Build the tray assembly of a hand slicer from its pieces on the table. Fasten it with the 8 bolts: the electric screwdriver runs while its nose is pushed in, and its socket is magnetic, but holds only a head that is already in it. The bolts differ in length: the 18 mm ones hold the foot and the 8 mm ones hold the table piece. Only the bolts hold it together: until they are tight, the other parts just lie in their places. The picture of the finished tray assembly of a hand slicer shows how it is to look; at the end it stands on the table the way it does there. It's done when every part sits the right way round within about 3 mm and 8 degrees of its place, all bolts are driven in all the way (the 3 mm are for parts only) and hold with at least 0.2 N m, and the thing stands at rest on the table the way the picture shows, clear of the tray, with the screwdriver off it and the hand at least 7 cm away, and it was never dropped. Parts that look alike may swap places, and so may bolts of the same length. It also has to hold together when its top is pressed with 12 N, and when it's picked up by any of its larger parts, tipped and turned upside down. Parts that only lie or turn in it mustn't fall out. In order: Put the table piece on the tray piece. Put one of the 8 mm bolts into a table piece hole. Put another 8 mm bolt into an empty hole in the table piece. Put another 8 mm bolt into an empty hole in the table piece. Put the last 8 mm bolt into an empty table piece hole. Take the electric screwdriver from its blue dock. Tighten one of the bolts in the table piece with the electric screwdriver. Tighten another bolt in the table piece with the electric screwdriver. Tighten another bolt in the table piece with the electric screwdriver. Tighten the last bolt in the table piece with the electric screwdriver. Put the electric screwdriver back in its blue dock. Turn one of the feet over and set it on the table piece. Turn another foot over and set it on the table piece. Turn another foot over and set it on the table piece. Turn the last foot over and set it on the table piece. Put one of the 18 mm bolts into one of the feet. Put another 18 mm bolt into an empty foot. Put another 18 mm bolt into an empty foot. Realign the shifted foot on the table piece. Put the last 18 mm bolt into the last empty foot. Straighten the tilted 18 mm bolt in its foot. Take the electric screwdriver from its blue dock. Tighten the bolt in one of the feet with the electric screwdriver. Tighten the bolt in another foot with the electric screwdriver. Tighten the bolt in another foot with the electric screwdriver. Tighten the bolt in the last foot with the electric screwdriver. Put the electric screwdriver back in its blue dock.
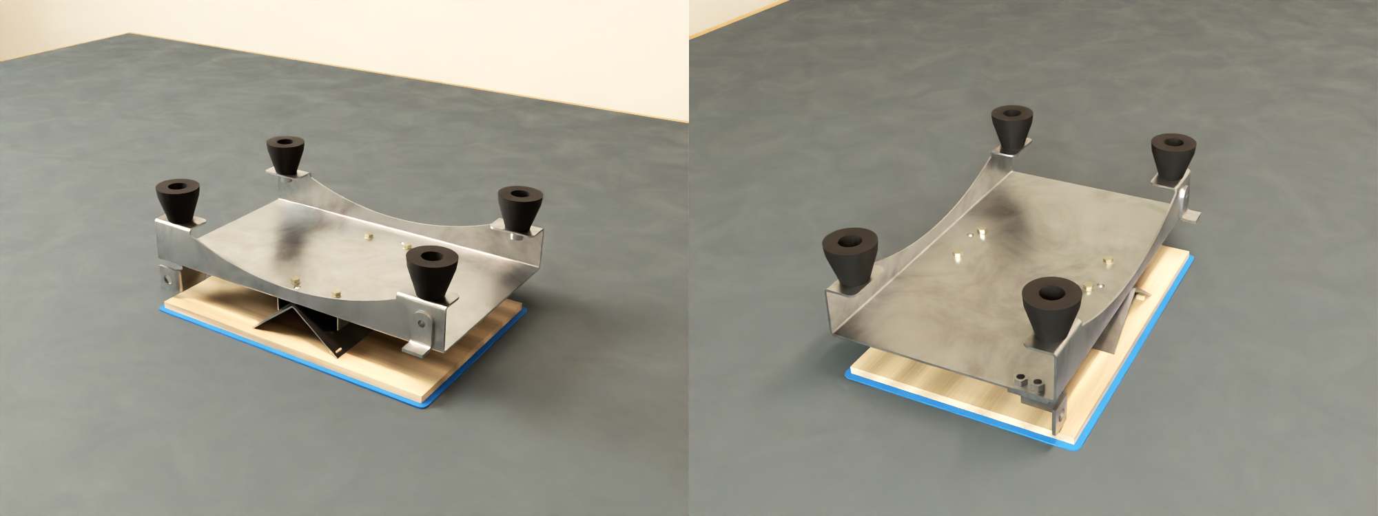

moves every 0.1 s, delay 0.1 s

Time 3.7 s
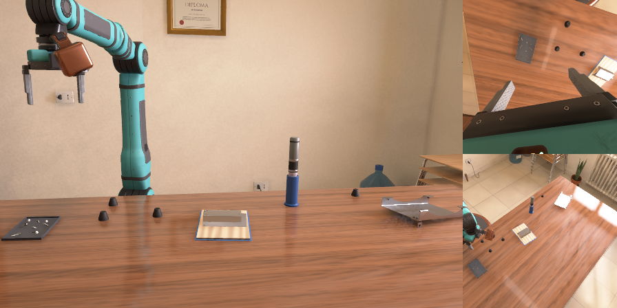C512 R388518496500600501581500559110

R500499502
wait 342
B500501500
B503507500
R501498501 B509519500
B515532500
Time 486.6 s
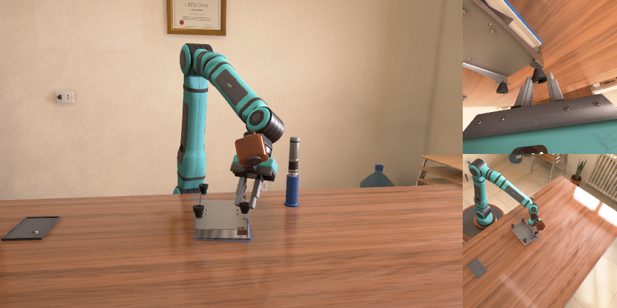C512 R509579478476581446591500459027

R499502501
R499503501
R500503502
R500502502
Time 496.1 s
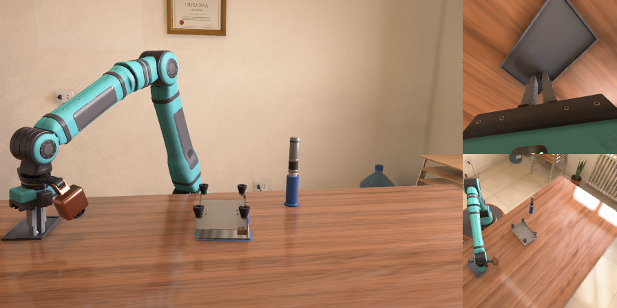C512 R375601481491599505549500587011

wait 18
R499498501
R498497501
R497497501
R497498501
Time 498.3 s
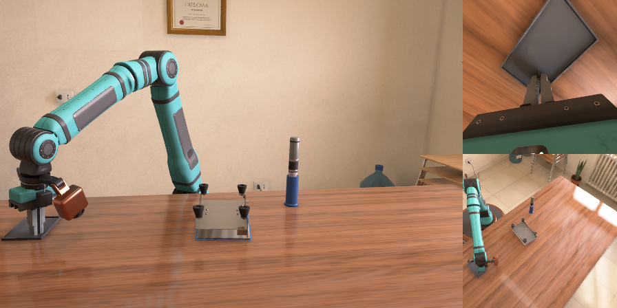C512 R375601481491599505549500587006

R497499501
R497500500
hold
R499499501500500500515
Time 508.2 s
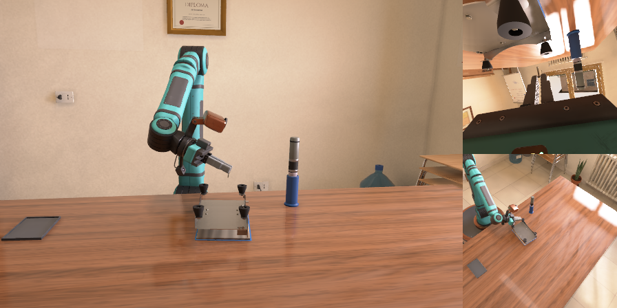C512 R503567524590537478522503597006

R517512507
R507514504499499497500
R502511502
R499508501
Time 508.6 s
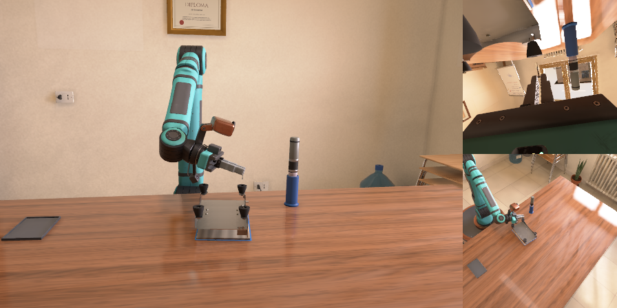C512 R511570527594528480520504598006

R499505500
R499503500
R500502500
hold
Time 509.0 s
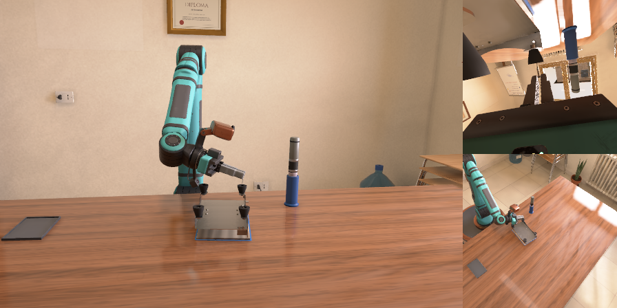C512 R511572527594528480520503598006

hold
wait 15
R500501501
R500504501
R499506501
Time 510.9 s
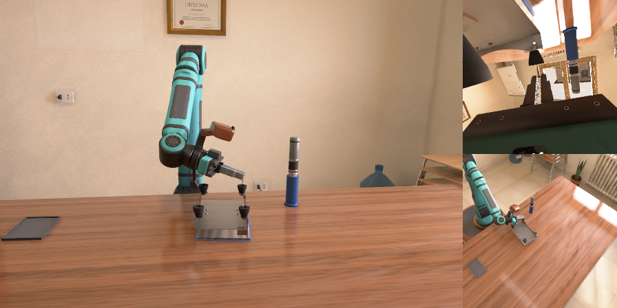C512 R511573527594528480520503598006

R499506501
R499505501
R499505501
R499504501
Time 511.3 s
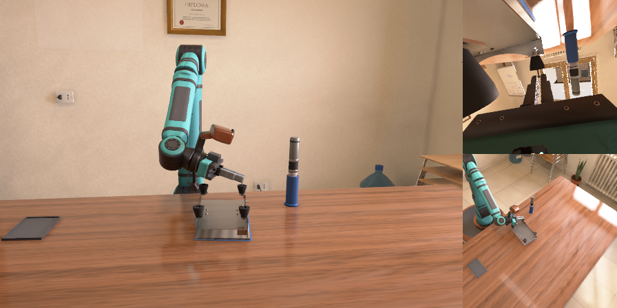C512 R510575527594528480520503598006

R500503502
R500502502
R500502502
hold
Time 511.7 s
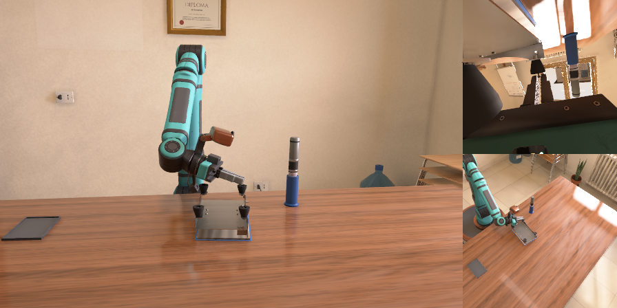C512 R510577527594528480520504598006

R500501501
hold
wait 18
R500499501
R500498501
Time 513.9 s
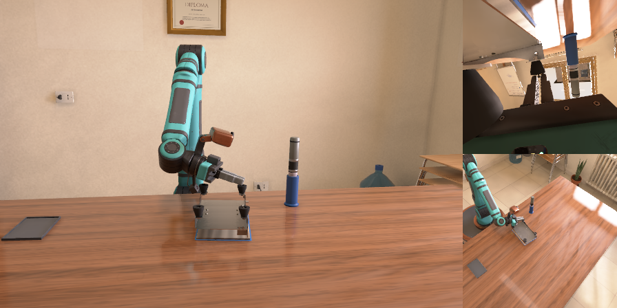C512 R510577527594527480520504598006

hold
hold
R499499501
R499500500
hold
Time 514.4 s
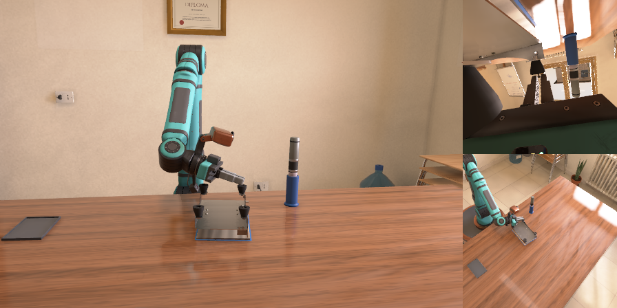C512 R510577527594528480520503598006

R500500501
R500501501
hold
hold
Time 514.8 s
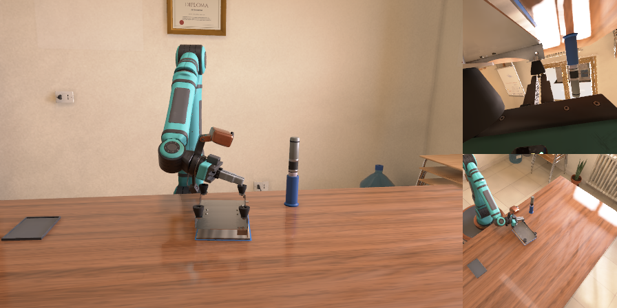C512 R510577527594528480520503598006

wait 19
R500500501
R500499501
R500498501
hold
hold
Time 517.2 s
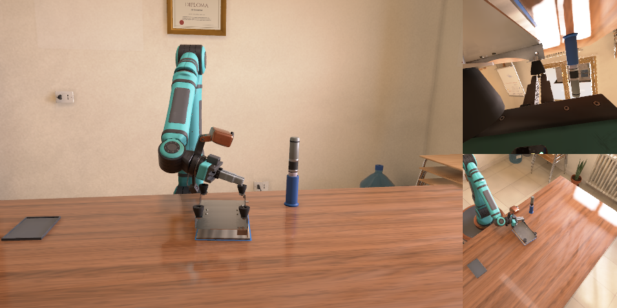C512 R510577527594528480520503598006

R500500501
hold
hold
R500501501
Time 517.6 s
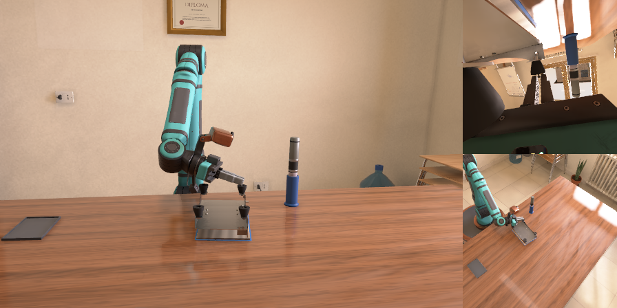C512 R510577527594528480520503598006

hold
hold
hold
hold
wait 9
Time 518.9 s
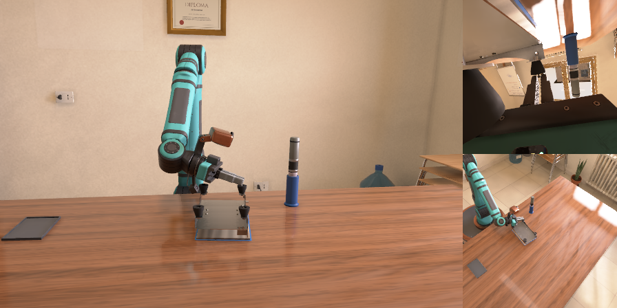C512 R510577527594527480520504598006

hold
hold
hold
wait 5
R500500500
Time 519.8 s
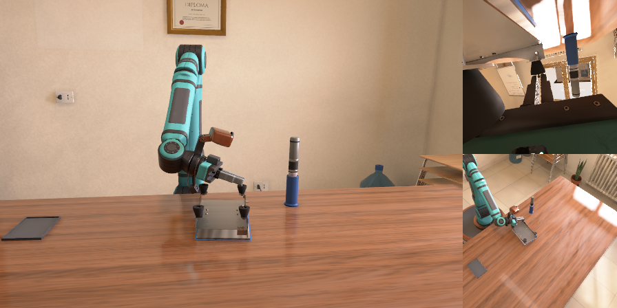C512 R510577527594527480520504598006

R500499500
hold
hold
hold
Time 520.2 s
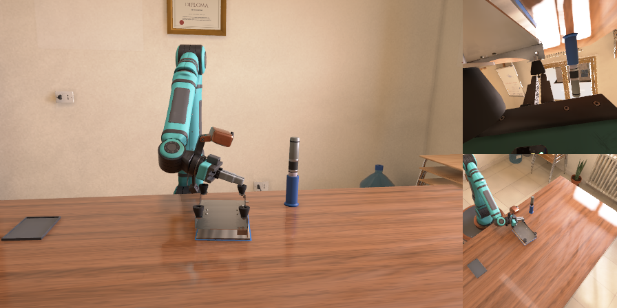C512 R510577527594528480520503598006

hold
R500500501
hold
hold
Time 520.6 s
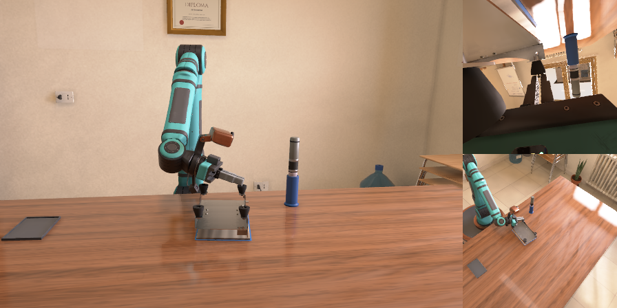C512 R510577527594528480520503598006

hold
hold
hold
hold
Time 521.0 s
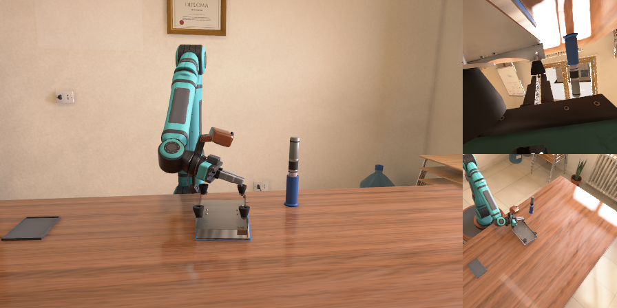C512 R510577527594528480520503598006

hold
hold
hold
hold
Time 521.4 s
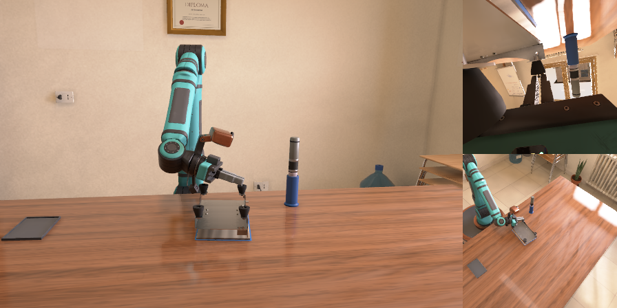C512 R510577527594528480520503598006

hold
hold
hold
hold
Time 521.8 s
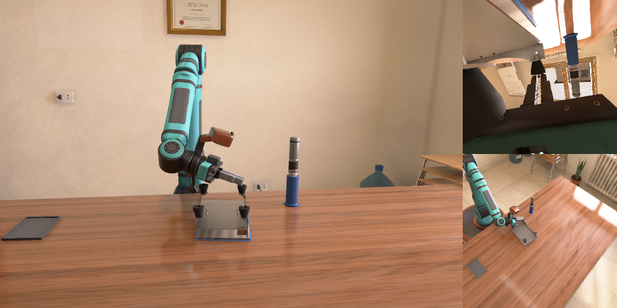C512 R510577527594528480520503598006

hold
hold
hold
hold
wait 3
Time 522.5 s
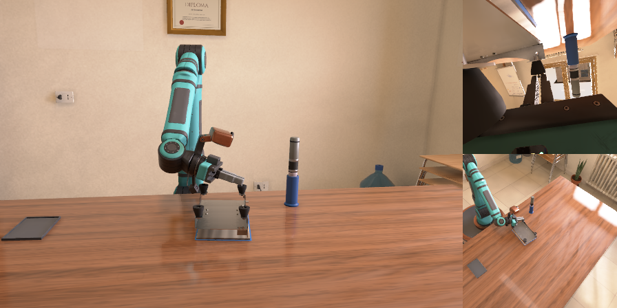C512 R510577527594528480520503598006

hold
hold
R500499501
R500497501
hold
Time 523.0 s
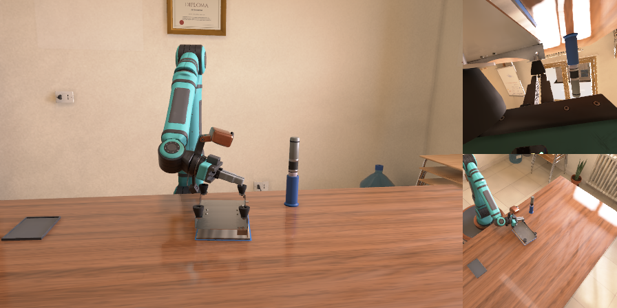C512 R510577527594528480520503598006

hold
R499499501
hold
R499500501
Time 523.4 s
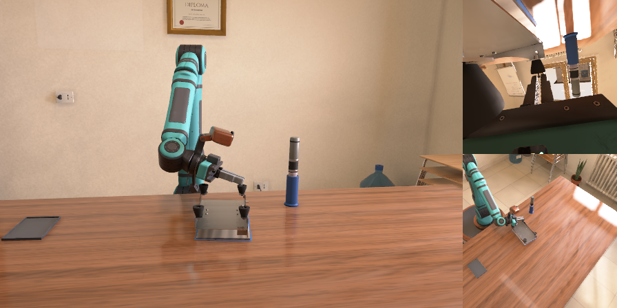C512 R510577527594528480520503598006

R500500501
R500501501
R501501501
hold
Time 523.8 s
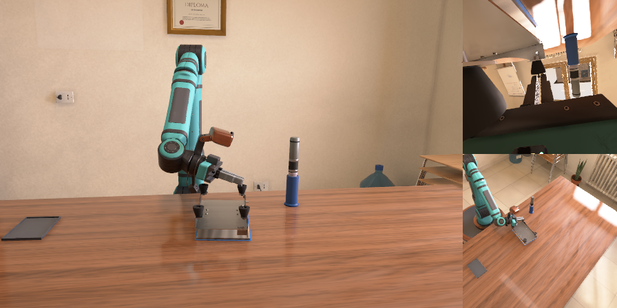C512 R510577527594528480520503598006

R500501501
hold
hold
hold
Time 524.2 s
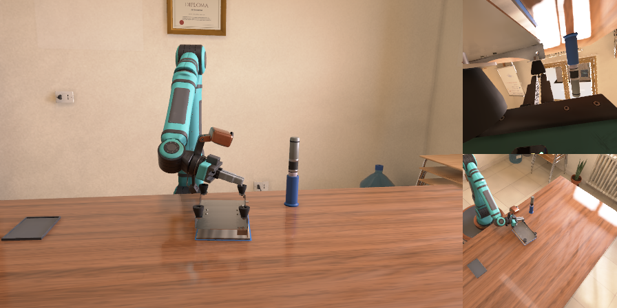C512 R510577527594527480520504598006

hold
hold
hold
hold
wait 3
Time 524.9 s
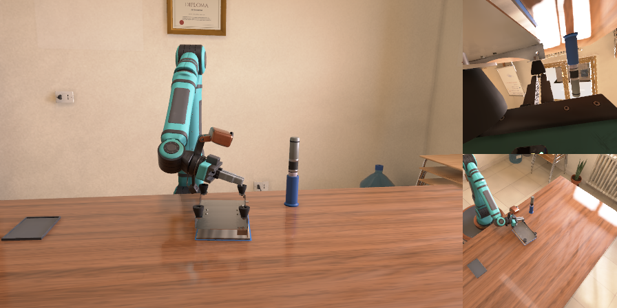C512 R510577527594527480520504598006

hold
hold
hold
hold
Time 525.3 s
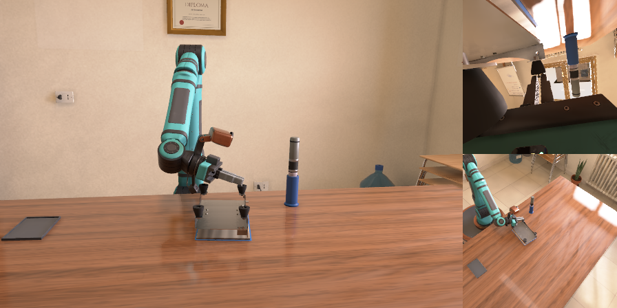C512 R510577527594527480520504598006

hold
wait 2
R500499501
hold
hold
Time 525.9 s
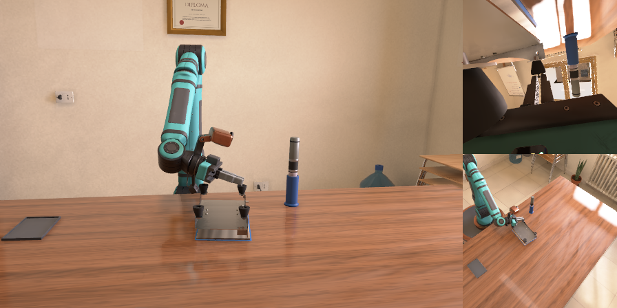C512 R510577527594527480520503598006

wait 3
R500500501
hold
R500500502
hold
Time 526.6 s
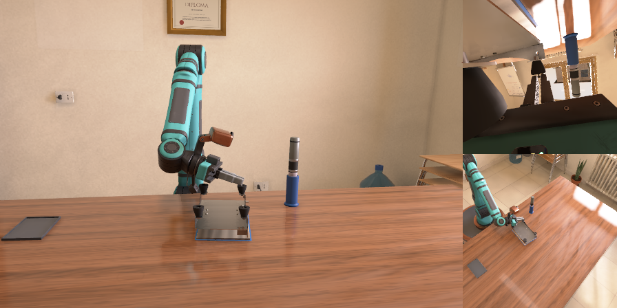C512 R510577527594528480520504598006

R500501502
hold
hold
R500501501
hold
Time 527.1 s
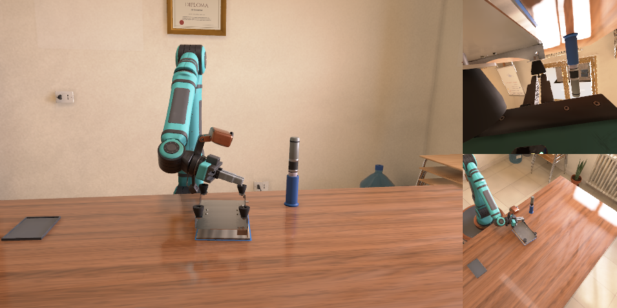C512 R510577527594527480520504598006

hold
hold
hold
hold
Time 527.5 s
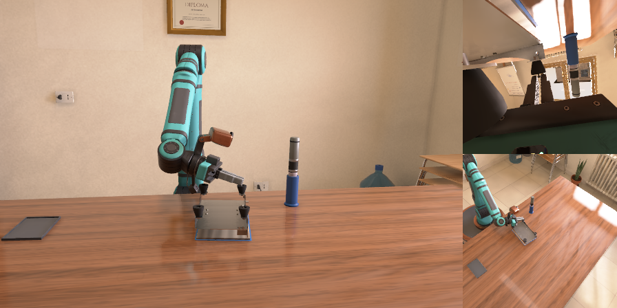C512 R510577527594527480520504598006

hold
hold
hold
hold
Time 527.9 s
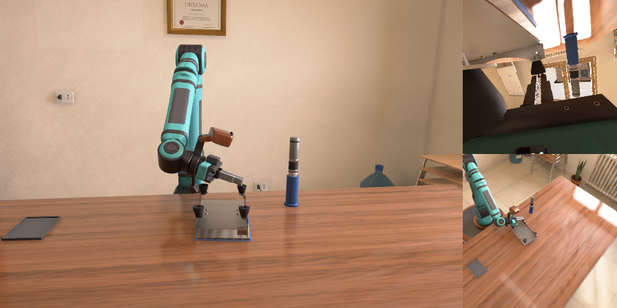C512 R510577527594527480520504598006

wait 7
R501499501
R501498501
hold
hold
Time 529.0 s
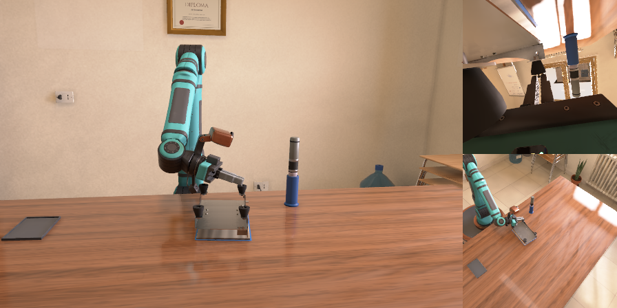C512 R510577527594528480520503598006

hold
hold
R499500501
hold
hold
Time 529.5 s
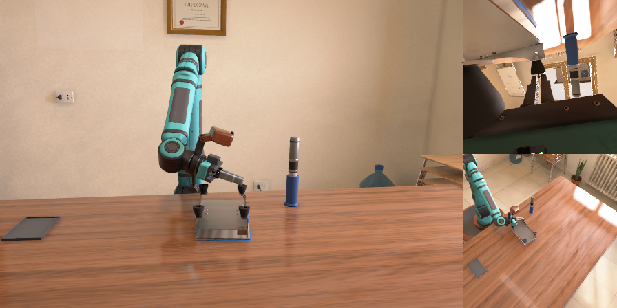C512 R510577527594528480520503598006

R500500500
hold
R501501501
hold
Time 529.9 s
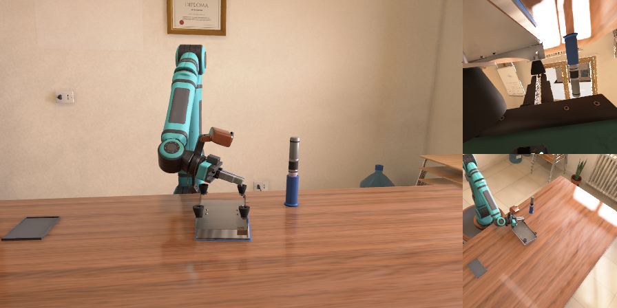C512 R510577527594527480520503598006

hold
hold
hold
hold
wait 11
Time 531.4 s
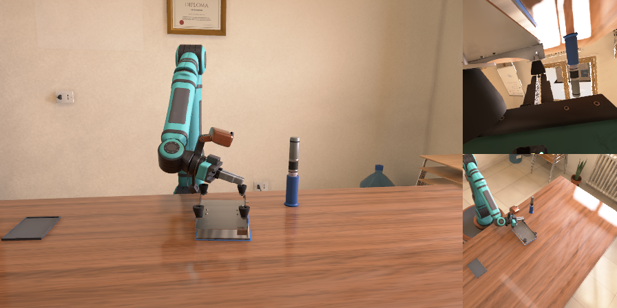C512 R510577527594527480520504598006

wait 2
R500499501
R500498501
hold
R501498501
hold
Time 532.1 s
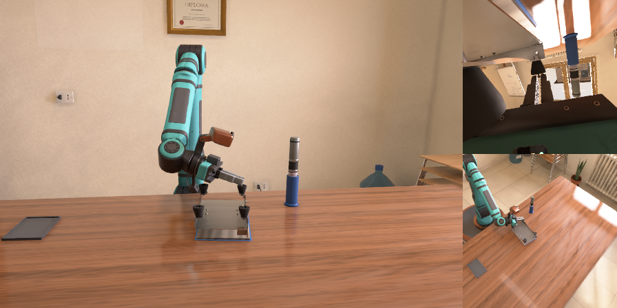C512 R510577527594528480520503598006

R500499501
R499500501
hold
hold
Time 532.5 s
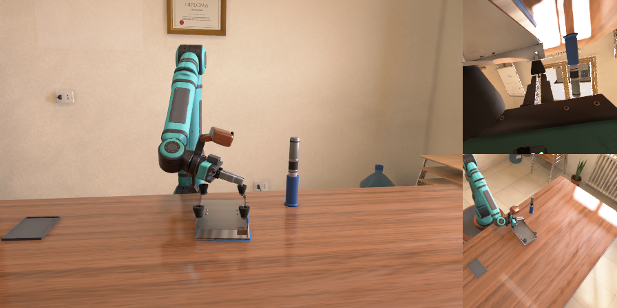C512 R510577527594528480520503598006

R500500500
R500500501
hold
hold
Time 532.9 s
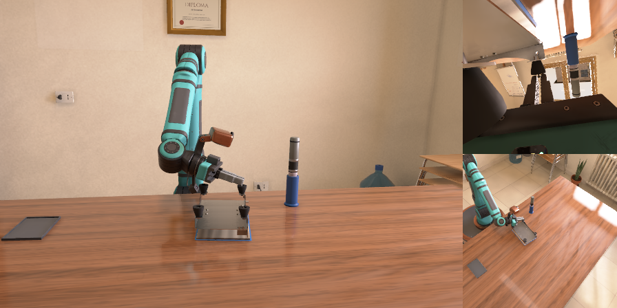C512 R510577527594528480520503598006

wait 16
R500499501
R500498501
R500497501
hold
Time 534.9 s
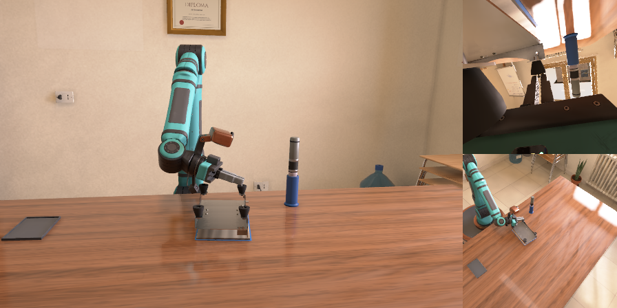C512 R510577527594528480520503598006

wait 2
R499499501
R499500501
hold
R500501501
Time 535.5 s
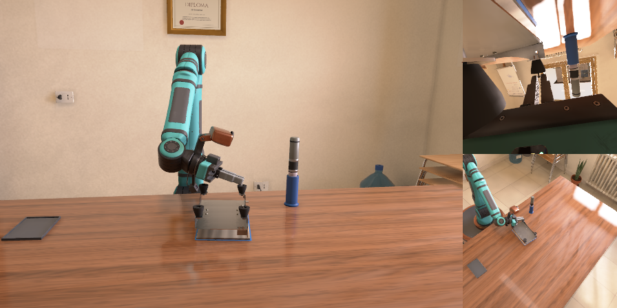C512 R510577527594528480520503598006

hold
R500501502
hold
hold
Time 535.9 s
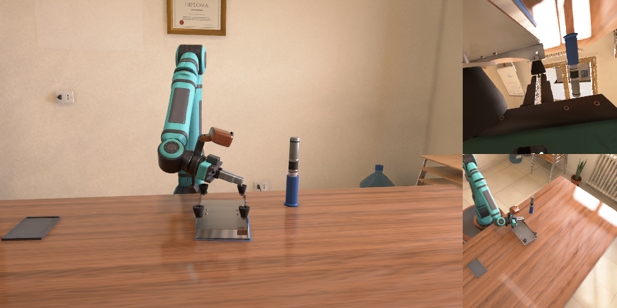C512 R510577527594528480520504598006

hold
hold
hold
hold
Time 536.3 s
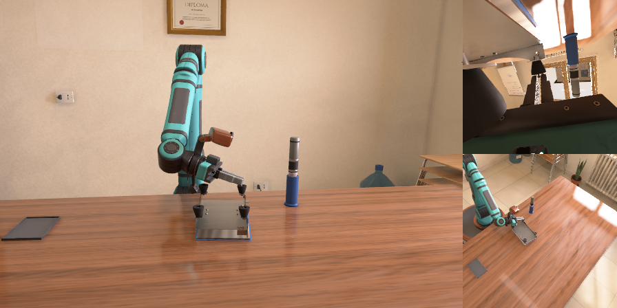C512 R510577527594527480520504598006

hold
hold
hold
hold
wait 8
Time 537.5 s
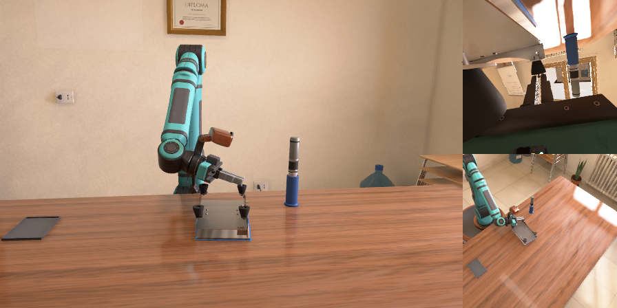C512 R510577527594527480520504598006

R500500501
R500499501
hold
R500498502
hold
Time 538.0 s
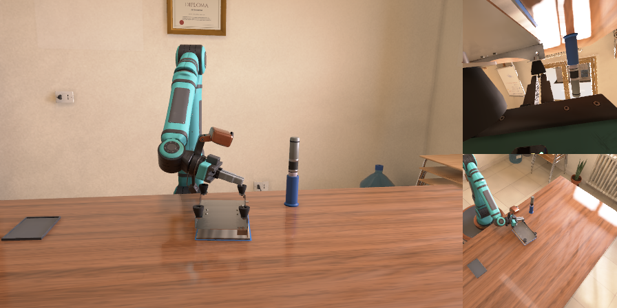C512 R510577527594528480520503598006

R501499501
hold
R500501500
R500501501
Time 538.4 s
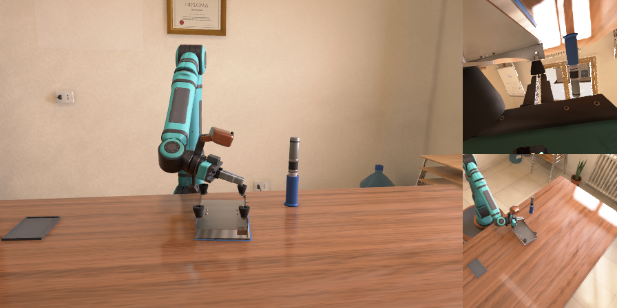C512 R510577527594528480520503598006

hold
hold
hold
R501501501
hold
